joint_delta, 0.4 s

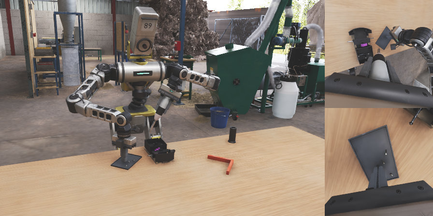R joints 60 40 -75 89 -113 84 -84, 468 -201 24, 0 0 -100, 75 67 0, 2. L joints 82 29 -70 102 -85 81 -126, 425 1 251, 0 -46 -89, -31 -84 44, 36. Torso joints 392. Base. Camera 1658 -474 643, -89 35 -28, 36 93 3

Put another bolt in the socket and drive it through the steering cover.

R515546555561573517548498 L501500501501501500501490 B500500500
